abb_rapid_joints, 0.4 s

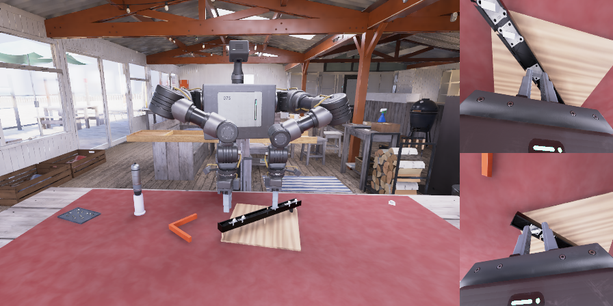R joints 94 11 -116 97 -65 1 104, 498 -100 106, 0 0 -100, -95 32 0, 23. L joints 90 13 -115 111 -66 -10 78, 424 105 76, 0 0 -100, 95 -32 0, 17. Torso joints 749. Base. Camera 1359 -188 527, -96 11 -24, 11 99 0
T_ROB_R: MoveAbsJ [94.3,11.2,-115.6,97.3,-64.9,1.2,104.0], vmax, fine, tool0;
T_ROB_R: g_MoveTo 23.4;
T_ROB_L: MoveAbsJ [89.6,12.8,-115.4,111.3,-66.2,-9.6,78.1], vmax, fine, tool0;
T_ROB_L: g_MoveTo 17.3;
Set_torso [749.3];
Set_base [0.0,0.0,0.0];

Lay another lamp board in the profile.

T_ROB_L: MoveAbsJ [89.2,12.8,-115.6,111.0,-66.0,-9.9,77.8], vmax, fine, tool0;
T_ROB_L: g_MoveTo 15.4;
Set_base [0.1,0.1,0.0];
